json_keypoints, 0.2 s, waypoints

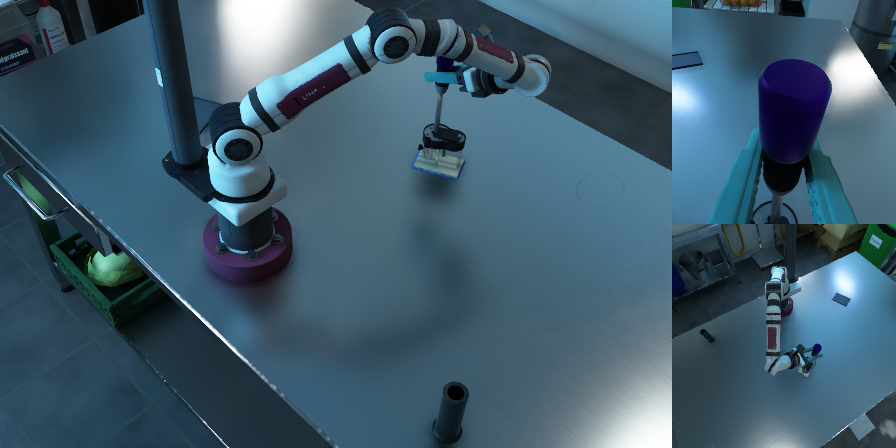R 454 -63 224, 8 88 -47, 100 -9 1, 29. Camera -563 -808 1102, 48 49 -73, 72 -70 1
{"arm": {"points": [444.3, -168.2, 279.7, 429.7, -60.3, 223.5, 478.7, -64.7, 224.0]}}

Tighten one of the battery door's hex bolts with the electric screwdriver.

{"arm": {"points": [442.8, -168.5, 279.7, 442.2, -62.4, 222.7, 462.1, -64.1, 222.9]}}
